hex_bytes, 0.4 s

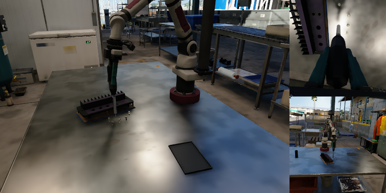R -152 286 840, -17 98 -10, 49 0 -87, 33. Camera 480, -1 40 92, 100 2 0

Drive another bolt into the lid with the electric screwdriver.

7F559462A80C8107FBFFB
